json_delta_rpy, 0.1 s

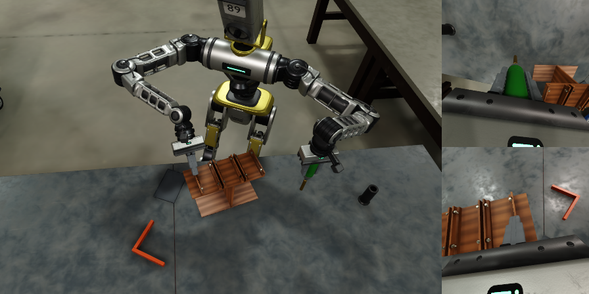R 506 -8 981, 54 47 -70, 67 -75 1, 0. L 394 370 1042, -1 0 -100, 51 -86 0, 33. Base. Camera 1042 269 1880, -59 -20 -78, -36 93 3

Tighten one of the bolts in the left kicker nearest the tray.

{"left": {"position": {"x": 3.1, "y": -5.2, "z": 15.1}, "rotation": {"roll": 0.1, "pitch": -0.4, "yaw": 2.2}, "grip": 0.00}}
